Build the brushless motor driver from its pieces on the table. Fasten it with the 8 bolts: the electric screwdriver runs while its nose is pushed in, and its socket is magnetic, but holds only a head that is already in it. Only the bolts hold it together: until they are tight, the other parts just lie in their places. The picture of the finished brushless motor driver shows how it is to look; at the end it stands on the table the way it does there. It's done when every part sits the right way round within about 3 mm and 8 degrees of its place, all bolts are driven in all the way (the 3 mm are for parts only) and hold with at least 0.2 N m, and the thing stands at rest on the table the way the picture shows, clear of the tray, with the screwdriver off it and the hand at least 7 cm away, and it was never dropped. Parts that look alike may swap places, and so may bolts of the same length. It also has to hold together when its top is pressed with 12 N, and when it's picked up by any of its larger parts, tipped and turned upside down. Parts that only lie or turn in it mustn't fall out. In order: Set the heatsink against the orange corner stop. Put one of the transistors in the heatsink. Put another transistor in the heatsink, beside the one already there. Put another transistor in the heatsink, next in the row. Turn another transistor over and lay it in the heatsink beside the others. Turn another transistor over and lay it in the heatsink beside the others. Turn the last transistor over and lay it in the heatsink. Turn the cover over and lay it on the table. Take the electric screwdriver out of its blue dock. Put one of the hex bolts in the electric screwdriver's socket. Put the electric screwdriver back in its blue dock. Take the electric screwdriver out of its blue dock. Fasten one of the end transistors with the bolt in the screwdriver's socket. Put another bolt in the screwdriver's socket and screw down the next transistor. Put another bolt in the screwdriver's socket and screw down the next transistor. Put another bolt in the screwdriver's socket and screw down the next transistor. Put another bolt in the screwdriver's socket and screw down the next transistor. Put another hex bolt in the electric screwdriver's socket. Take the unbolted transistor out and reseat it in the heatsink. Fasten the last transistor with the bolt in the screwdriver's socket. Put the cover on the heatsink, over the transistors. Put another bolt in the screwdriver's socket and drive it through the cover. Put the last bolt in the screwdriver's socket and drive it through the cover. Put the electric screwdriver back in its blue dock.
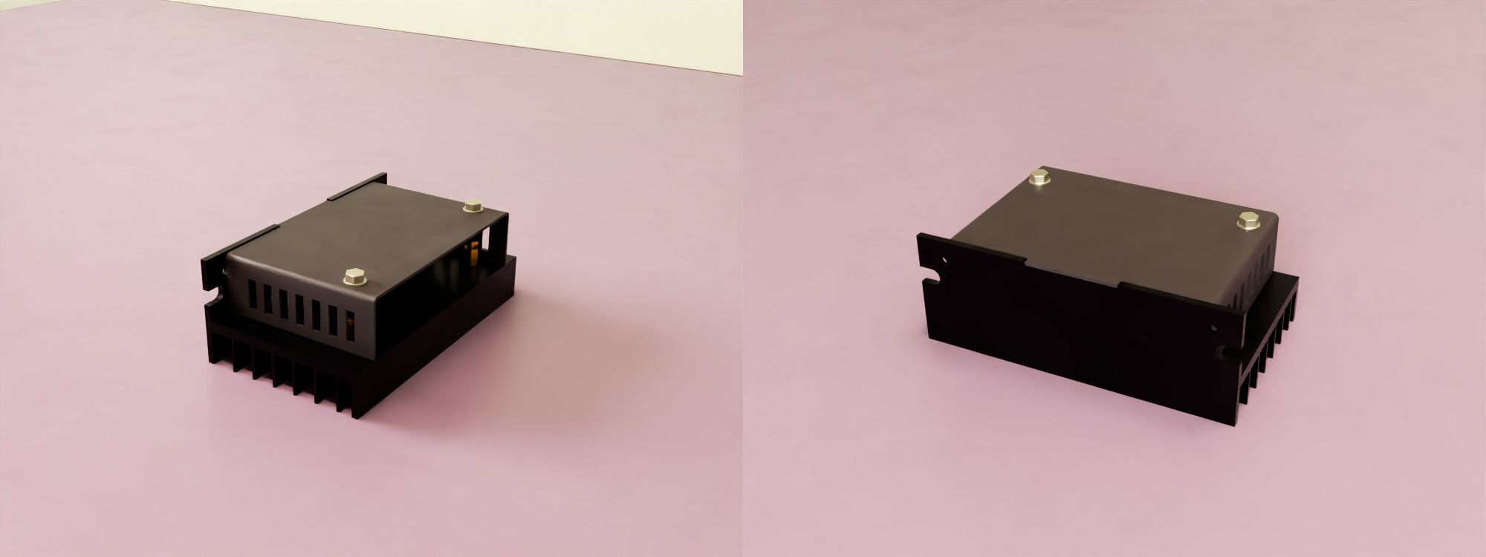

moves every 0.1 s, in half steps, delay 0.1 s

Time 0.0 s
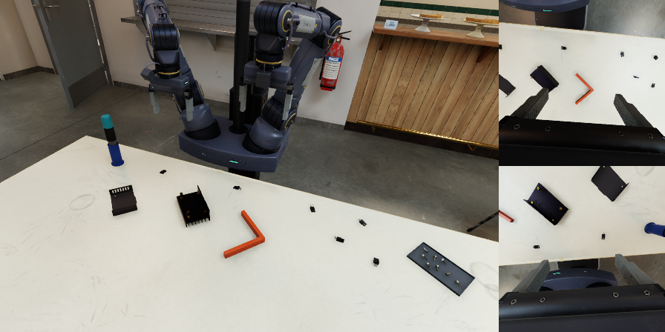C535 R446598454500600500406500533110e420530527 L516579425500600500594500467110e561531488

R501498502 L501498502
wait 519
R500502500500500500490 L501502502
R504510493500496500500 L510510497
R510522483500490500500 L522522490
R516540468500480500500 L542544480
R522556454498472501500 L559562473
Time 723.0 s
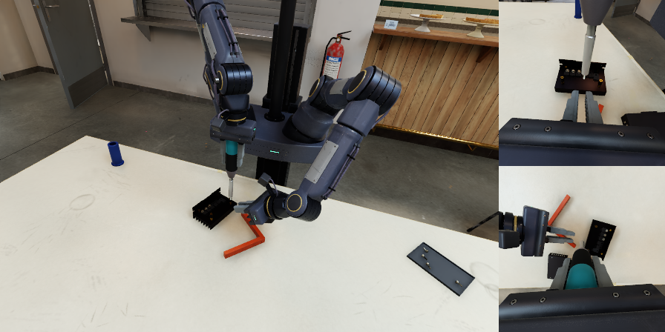C535 R494610409500600497405500531033e471510474 L501646402432554550559500580011e576551404

R440532554502528499500 L454494536497500497500
R460548536500518500500 L447502542497500497500
R479558521 L451512541496500495500
R494552510 L461528532
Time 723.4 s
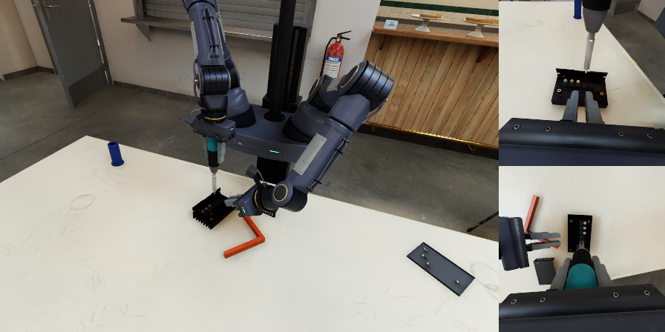C535 R482616420499600498413501549033e466508479 L493645409433556549559500580011e571549405

R499536504 L473544522
R501518502 L483550515
L492544508
L497530505
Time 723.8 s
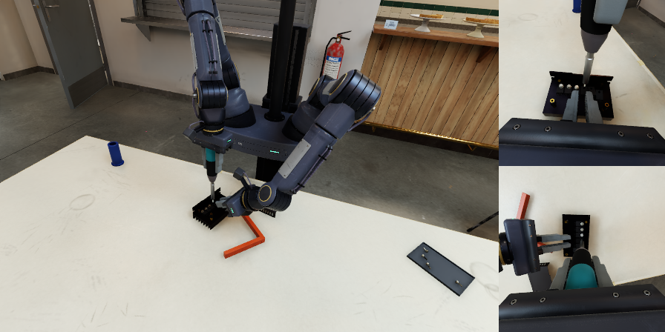C535 R481625420499600498413500550033e467510475 L487653414434558549559500580011e565555403

L499520504
L501510502
R501498502 L502506499
hold
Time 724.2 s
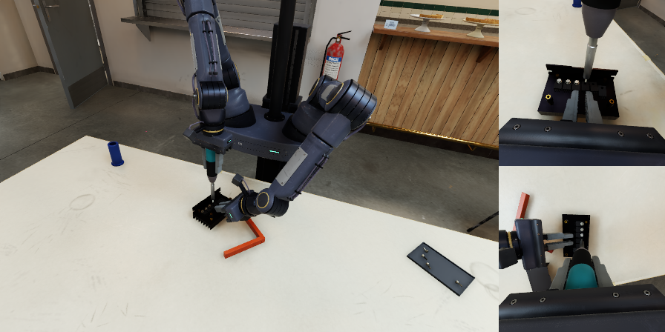C535 R481625420499600498413500550033e467510475 L486658414434558549559500580011e565559402

hold
hold
hold
hold
hold
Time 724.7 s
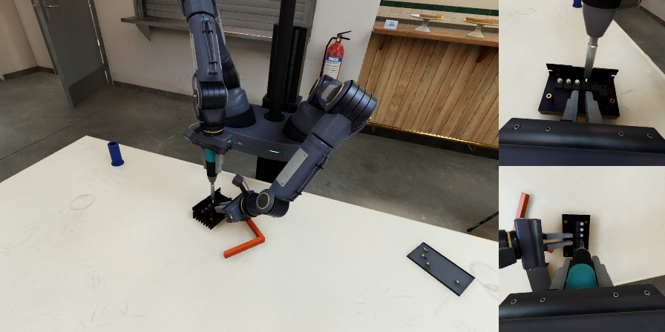C535 R481625420499600498413500550033e467510475 L486658414434557549559500580011e565559402

hold
hold
hold
hold
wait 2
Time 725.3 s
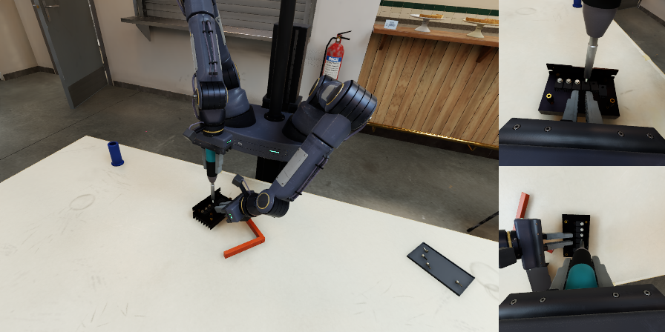C535 R481625420499600498413500550033e467510475 L486658414434557549559500580011e565559402

hold
hold
hold
hold
hold
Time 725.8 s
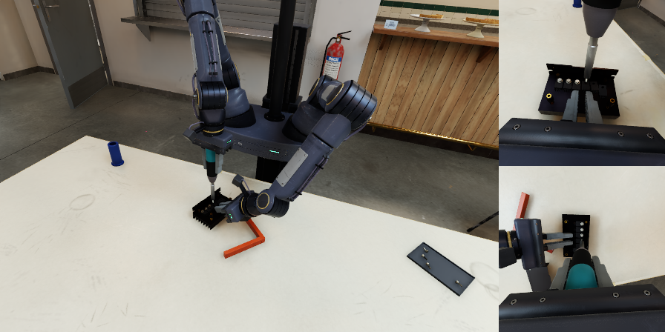C535 R481625420499600498413500550033e467510475 L486658414434557549559500580011e565559402

hold
hold
hold
hold
hold
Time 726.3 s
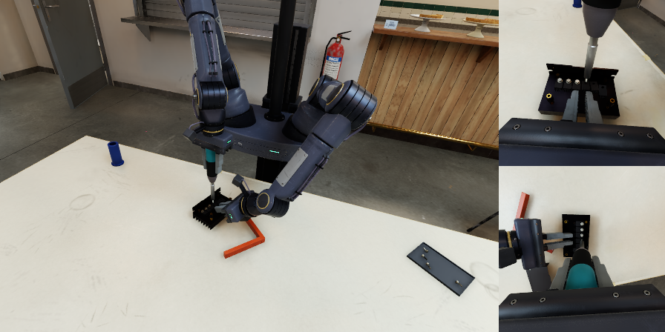C535 R481625420499600498413500550033e467510475 L486658414434557549559500580011e565559402

hold
hold
hold
hold
hold
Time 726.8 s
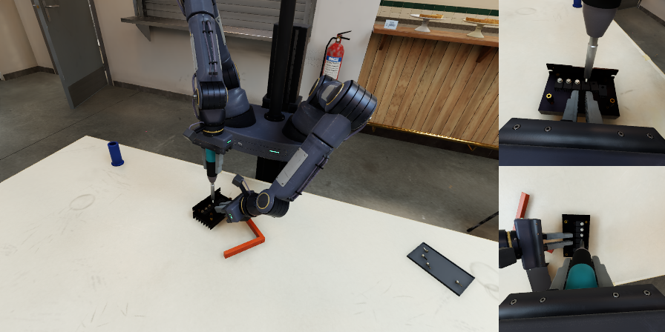C535 R481625420499600498413500550033e467510475 L486658414434557549559500580011e565559402

hold
hold
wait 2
R501498502
R501500502
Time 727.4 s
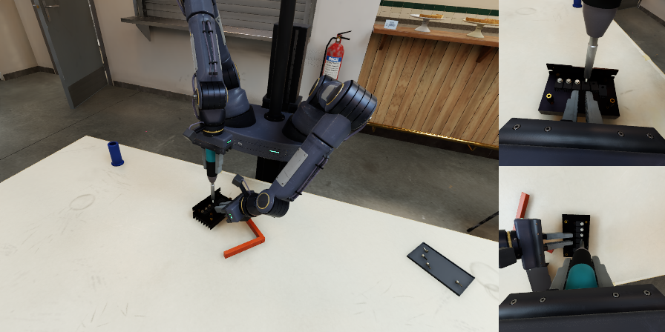C535 R481625420499600498413500550033e467510475 L486658414434557549559500580011e565559402

R501502502
R499502502
R498502501
R500500500
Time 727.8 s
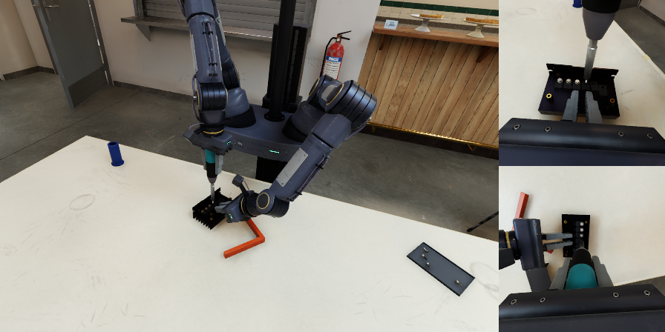C535 R481626421499600498413500550033e467510474 L486658414434557549559500580011e565559402

R502500499
hold
R501500502
hold
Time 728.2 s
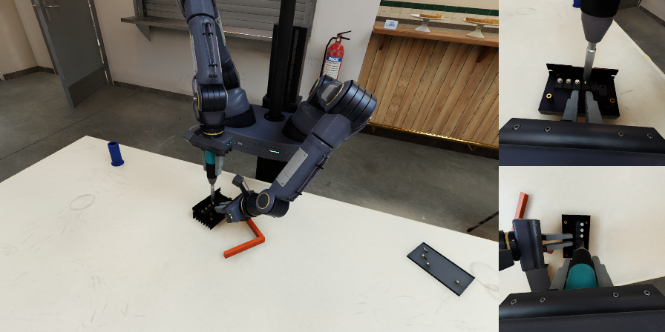C535 R481627420499600498413500550033e467511473 L486658414434557549559500580011e565559402

hold
R501498502
R502500501
hold
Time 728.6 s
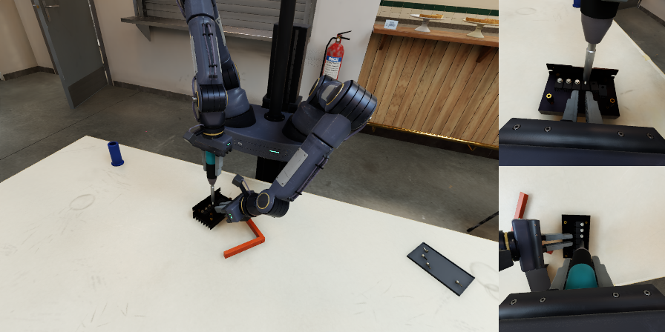C535 R481627420499600498413501550033e467511473 L486658414434557549559500580011e565559402

hold
R501498502 L501502502
hold
R501500502
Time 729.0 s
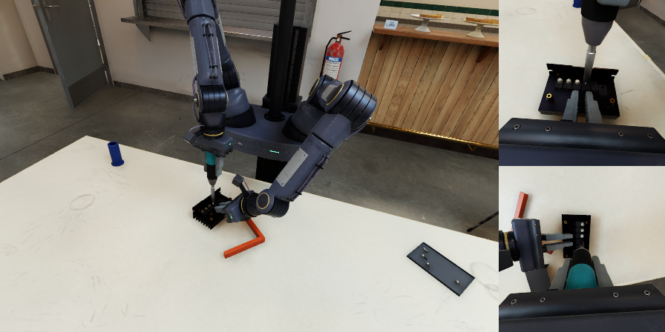C535 R481628420499600498413500550033e467511473 L486658414434557549559500580011e565559402

hold
R501500502
R501500502
R501500502
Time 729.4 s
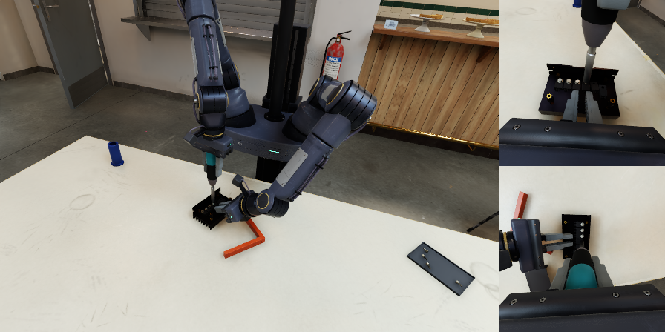C535 R481628420499600498413500550033e467511472 L486658414434557549559500580011e565559402

R501500502
hold
R500500500
hold
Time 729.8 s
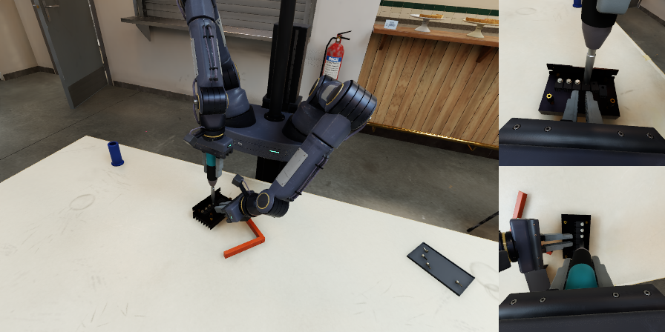C535 R481629420499600498413500550033e467511472 L486658414434557549559500580011e565559402

R501496502 L501498502500500500500
hold
hold
hold
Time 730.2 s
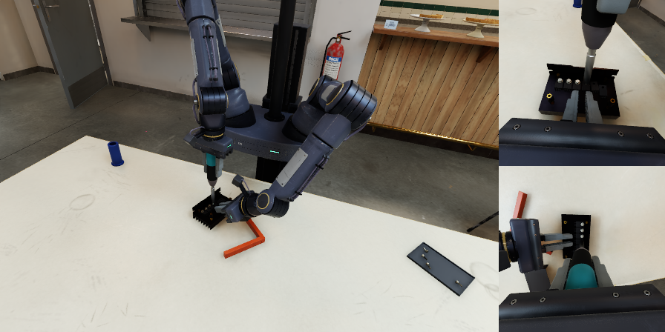C535 R481629420499600498413500550033e467511472 L486658414434557549559500581011e565559402

hold
hold
hold
hold
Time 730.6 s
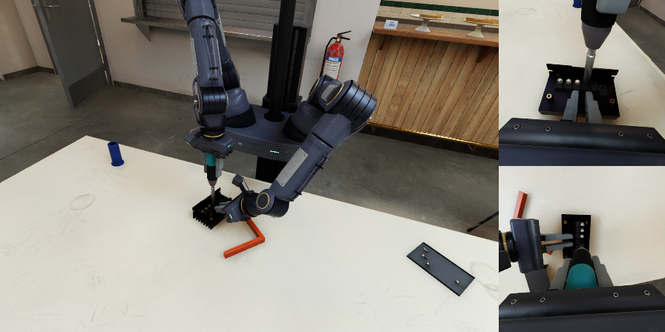C535 R481629420499600498413500550033e467511472 L486658414434557549559500581011e565559402

hold
hold
hold
R501498502
hold
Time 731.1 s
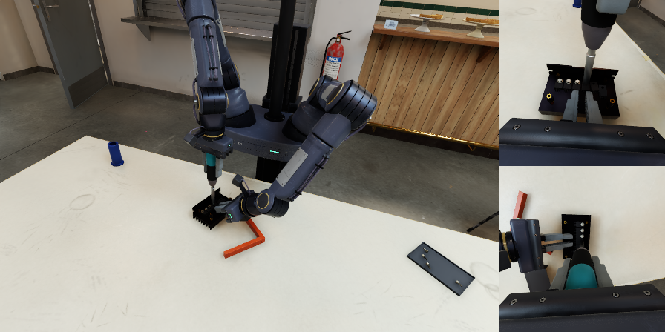C535 R481629420499600498413500550033e467511472 L486658414434557549559500580011e565559402

hold
hold
hold
hold
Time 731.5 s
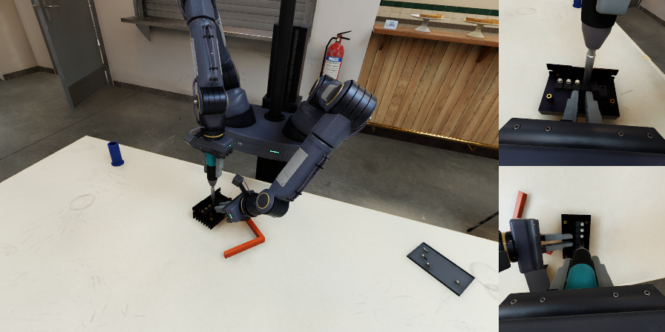C535 R481629420499600498413500550033e467511472 L486658414434557549559500580011e565559402

hold
hold
hold
hold
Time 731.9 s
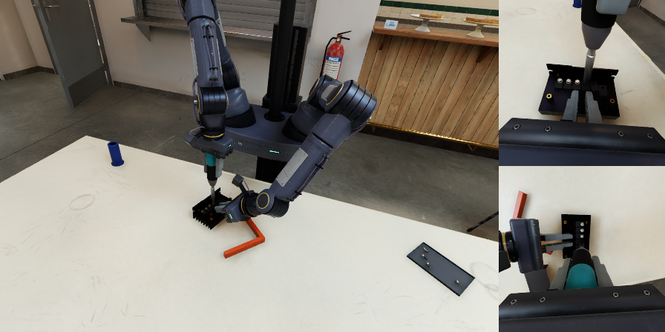C535 R481629420499600498413500550033e467511472 L486658414434557549559500580011e565559402

hold
hold
hold
hold
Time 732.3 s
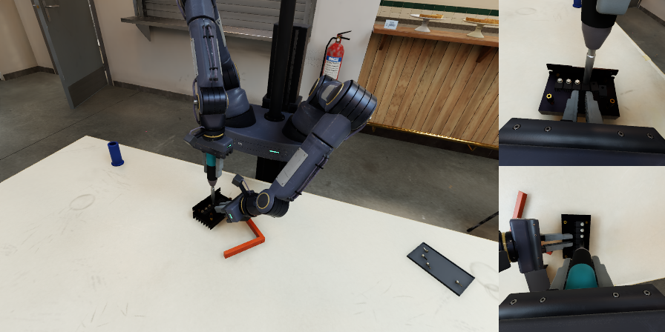C535 R481629420499600498413500550033e467511472 L486658414434557549559500580011e565559402

hold
hold
hold
hold
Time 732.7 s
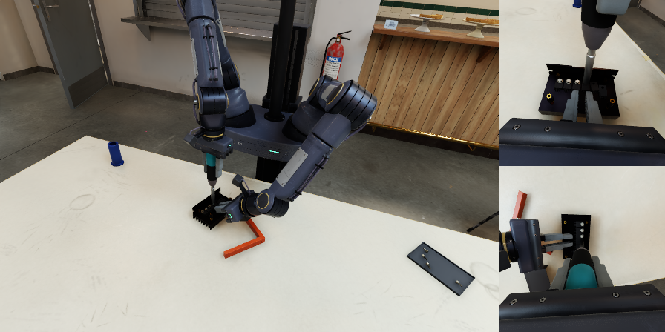C535 R481629420499600498413500550033e467511472 L486658414434557549559500580011e565559402

hold
hold
hold
hold
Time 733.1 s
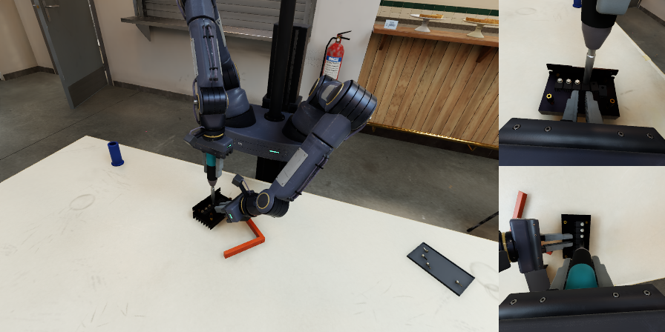C535 R481629420499600498413500550033e467511472 L486658414434557549559500580011e565559402

hold
hold
hold
hold
hold
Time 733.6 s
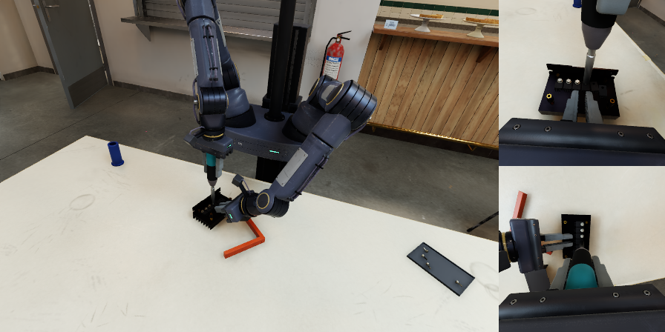C535 R481629420499600498413500550033e467511472 L486658414434557549559500580011e565559402

hold
hold
hold
hold
hold
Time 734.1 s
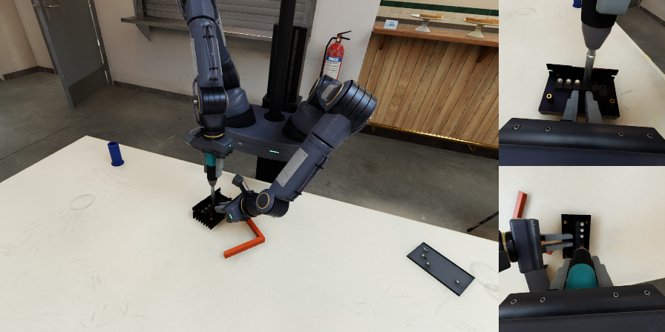C535 R481629420499600498413500550033e467511472 L486658414434557549559500580011e565559402

hold
hold
hold
hold
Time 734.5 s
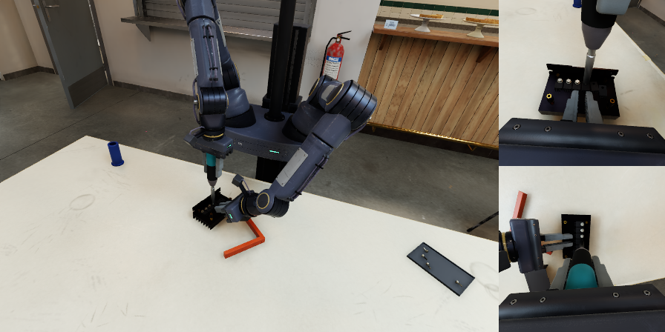C535 R481629420499600498413500550033e467511472 L486658414434557549559500580011e565559402

hold
hold
L501500502
L501502502
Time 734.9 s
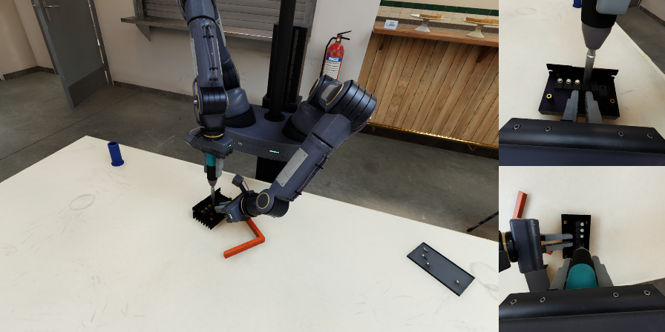C535 R481629420499600498413500550033e467511472 L486658414434557549559500580011e565559402

L499502502
L499504502
L501506502
R500498500
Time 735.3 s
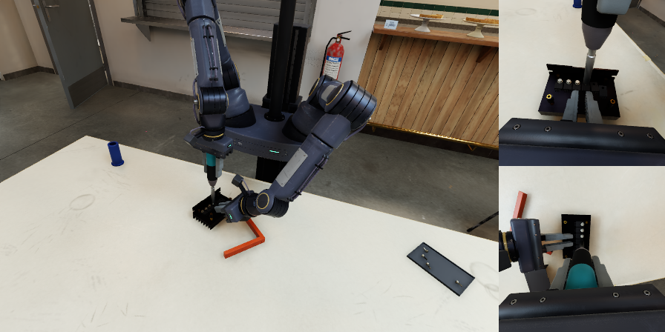C535 R481629420499600498413500550033e467511472 L486658414434557549559500580011e565560402

hold
hold
hold
hold
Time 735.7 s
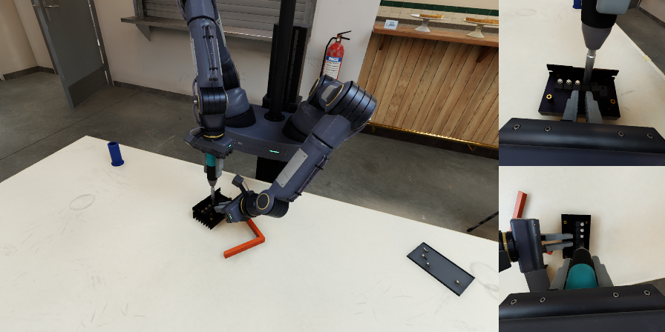C535 R481629420499600498413500550033e467512472 L486658414434557549559500580011e565560402

hold
hold
hold
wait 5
R499500502
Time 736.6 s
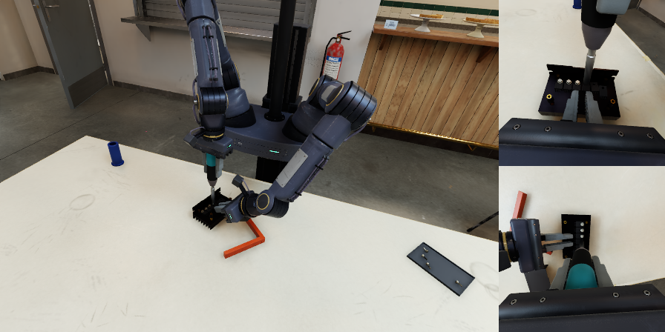C535 R481629420499600498413500550033e467512472 L486658414434557549559500580011e565560402

R499502502 L502508501
hold
R501504502
R501508502
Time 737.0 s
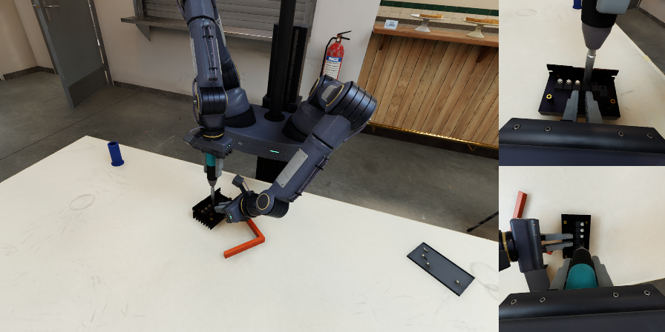C535 R481629420500600498413501550033e467512472 L486658414434556549559500580011e565560402

R501508502
R501508502
hold
hold
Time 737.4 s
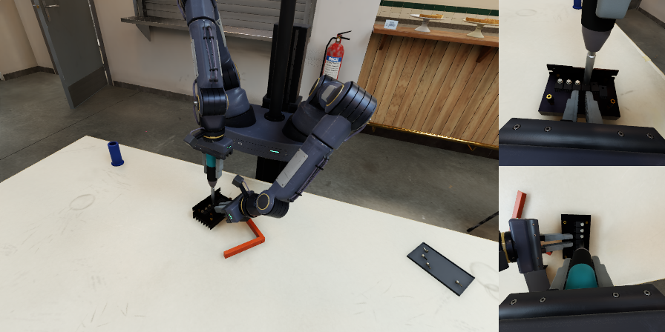C535 R481630420499600498413500550033e467512471 L486658414433556549559500580011e565560402

R498506501
hold
hold
hold
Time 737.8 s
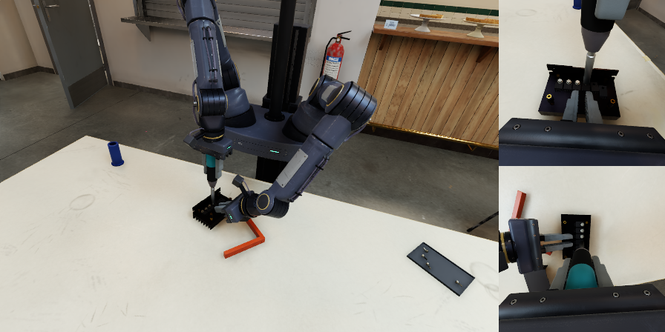C535 R481630420499600498413501550033e467512471 L486658414433556549559500580011e565560402

hold
hold
hold
R501504502
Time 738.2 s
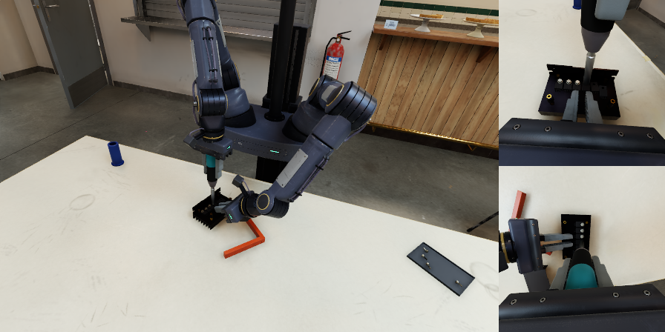C535 R481630420499600498413500550033e467512471 L486658414433556549559500580011e565560402

hold
hold
hold
R499506502
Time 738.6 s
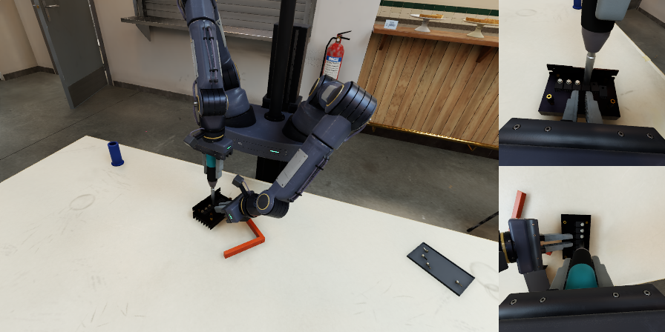C535 R481630420499600498413500550033e467512471 L486658414433556549559500580011e565560402

R499508502
hold
hold
hold
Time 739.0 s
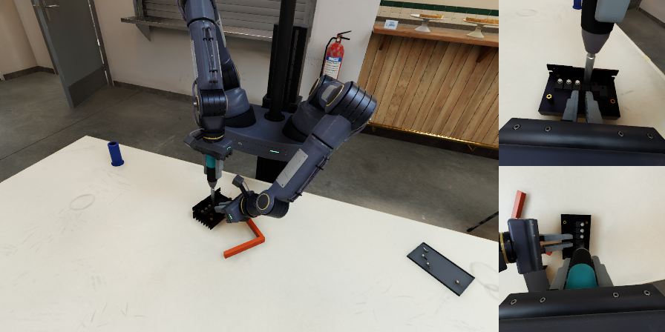C535 R481630420499600498413501550033e467512471 L486658414433556549559500580011e565560402

hold
hold
R500506500
hold
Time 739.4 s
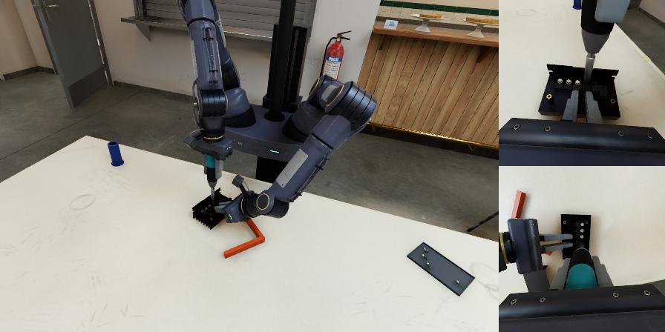C535 R481630420499600498413501550033e467512471 L486658414433556549559500580011e565560402

R498506501
R499506502
hold
hold
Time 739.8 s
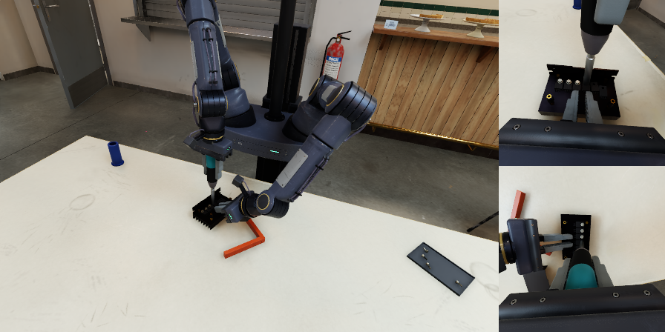C535 R481630420500600498413501550033e467512471 L486658414433556549559500580011e565560402

hold
R498506501
hold
R499506502
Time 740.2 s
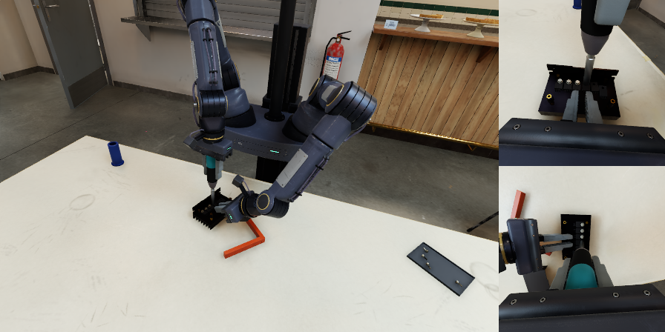C535 R481631420500600498413501549033e467512470 L486658414433556549559500580011e565560402

hold
R499506502
hold
hold
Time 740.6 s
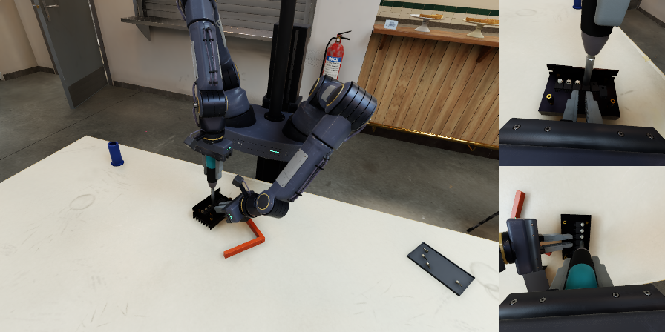C535 R481631420499600498413501549033e467512470 L486658414433556549559500580011e565560402

hold
hold
hold
R501506502
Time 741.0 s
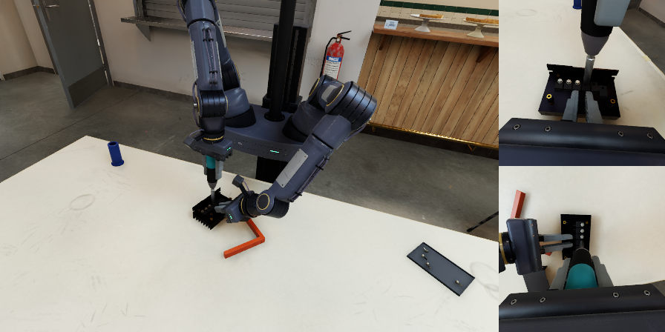C535 R481631420500600498413501550033e467512470 L486658414433556549559500580011e565560402

hold
hold
R499504502
R498498501
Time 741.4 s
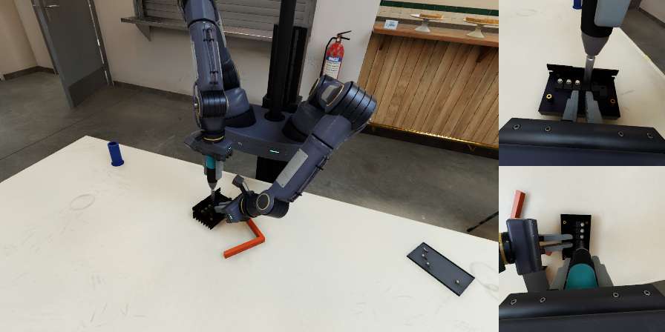C535 R481631420499600498413500550033e468512470 L486658414433556549559500580011e565560402

R498494501
hold
hold
hold
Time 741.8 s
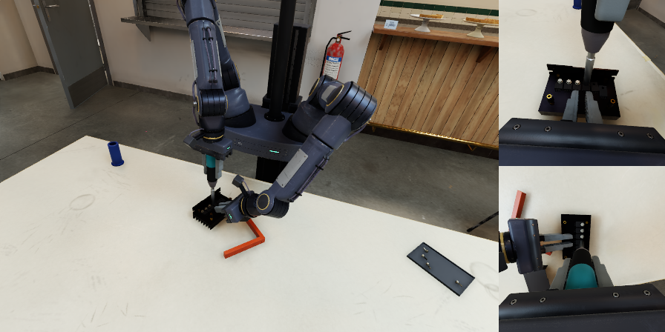C535 R481630420500600498413501550033e467512471 L486658414433556549559500580011e565560402

hold
hold
hold
hold
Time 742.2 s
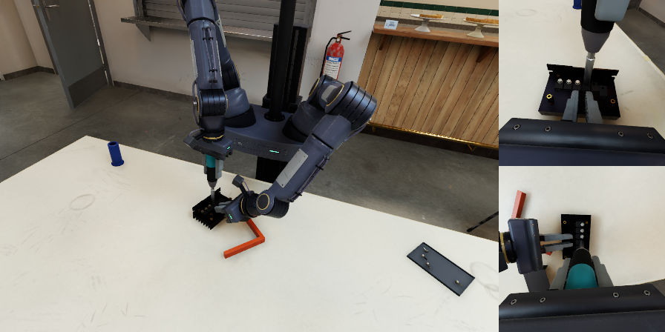C535 R481630420500600498413501550033e467512471 L486658414434556549559500580011e565560402

hold
hold
hold
hold
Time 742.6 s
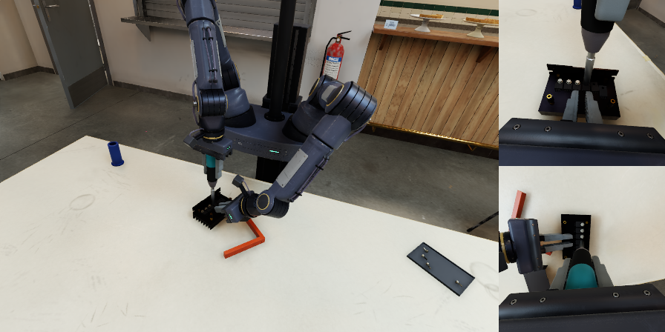C535 R481630420500600498413501550033e467512471 L486658414434556549559500580011e565560402

hold
hold
hold
hold
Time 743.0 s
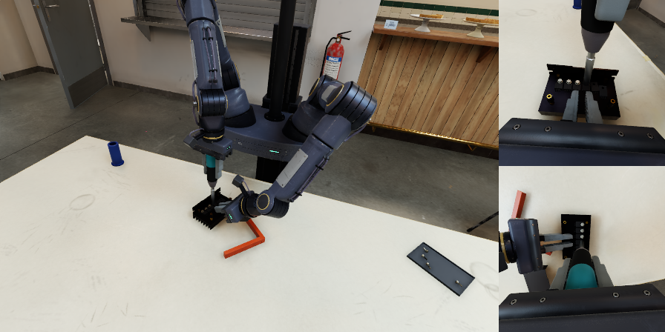C535 R481630420500600498413501550033e467512471 L486658414433556549559500580011e565560402

hold
hold
hold
hold
